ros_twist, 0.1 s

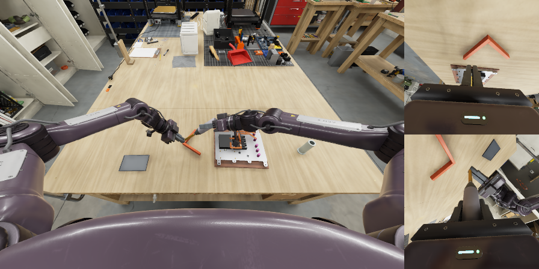R 523 -13 231, 29 83 -48, -65 54 54, 36. L 515 105 117, 0 -55 -83, 100 0 0, 3. Base. Head 0 55. Camera 129 0 725, 57 0 -82, 0 -100 0

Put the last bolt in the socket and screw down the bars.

right_twist: {linear: {x: 0.000, y: 0.000, z: 0.000}, angular: {x: 0.00, y: 0.00, z: 0.00}}
right_gripper: {position: 0.000}
left_twist: {linear: {x: 0.006, y: -0.001, z: 0.008}, angular: {x: 0.00, y: 0.00, z: 0.00}}
left_gripper: {position: 0.000}
cmd_vel: {linear: {x: 0.000, y: 0.000}, angular: {z: 0.00}}
head: {pan: 0.00, tilt: 0.00}
